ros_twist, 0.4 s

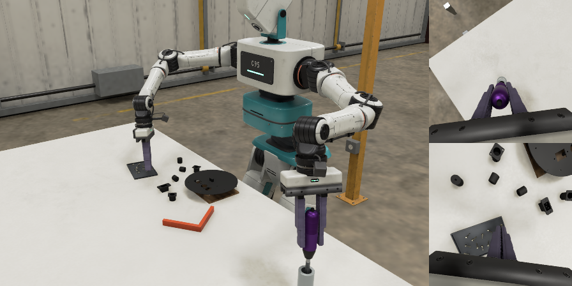R 526 -197 35, 4 15 -99, 57 81 15, 2. L 477 660 176, 7 16 -98, 92 -40 0, 33. Base. Camera 1081 1236 751, -48 -79 -38, -85 52 -2

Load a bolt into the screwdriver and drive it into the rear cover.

right_twist: {linear: {x: -0.117, y: 0.082, z: 0.022}, angular: {x: 0.99, y: 0.05, z: -0.89}}
right_gripper: {position: 0.000}
left_twist: {linear: {x: -0.007, y: -0.037, z: 0.139}, angular: {x: 0.00, y: 0.00, z: -0.04}}
left_gripper: {position: 0.023}
cmd_vel: {linear: {x: 0.000, y: 0.000}, angular: {z: 0.000}}
